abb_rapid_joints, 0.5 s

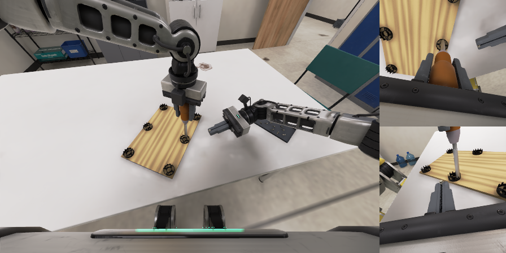R joints 62 45 -92 80 -20 68 -112, 395 -85 61, -33 92 -21, 94 33 0, 2. L joints 113 14 -113 99 -69 71 54, 402 15 145, -1 0 -100, -39 -92 0, 37. Torso joints 342. Base. Head 0 52. Camera 115 0 448, 62 0 -79, 0 -100 0
T_ROB_R: MoveAbsJ [62.1,45.5,-91.9,79.5,-20.4,68.4,-111.7], vmax, fine, tool0;
T_ROB_R: g_MoveTo 1.6;
T_ROB_L: MoveAbsJ [112.9,14.1,-113.2,99.0,-69.1,70.9,53.6], vmax, fine, tool0;
T_ROB_L: g_MoveTo 36.6;
Set_torso [342.3];
Set_base [0.0,0.0,0.0];
Set_head [-0.1,52.0];

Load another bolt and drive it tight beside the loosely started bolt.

T_ROB_R: MoveAbsJ [62.1,45.5,-91.9,79.4,-20.4,68.4,-111.6], vmax, fine, tool0;
T_ROB_R: g_MoveTo 0.0;
T_ROB_L: MoveAbsJ [112.5,14.0,-113.6,99.1,-69.6,70.4,53.9], vmax, fine, tool0;
T_ROB_L: g_MoveTo 26.8;
Set_head [0.0,51.9];
